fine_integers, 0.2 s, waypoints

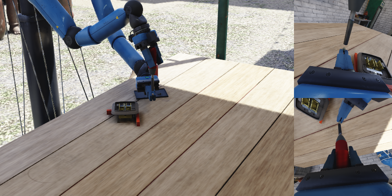R 712 -168 234, 49 -8 -87, 17 99 0, 38. L 687 -156 81, 68 -70 -22, -72 -70 0, 3. Base. Camera 1514 -1475 740, -50 77 -39, 84 54 -2
71246,-16759,23423,2239,26169,-540,3775,68739,-15573,8065,19658,-8350,15704,278,0,0,0

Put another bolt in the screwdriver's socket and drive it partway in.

71103,-16651,23099,2235,26173,-542,2803,68716,-15567,8092,19661,-8354,15699,0,-1,-13,-3
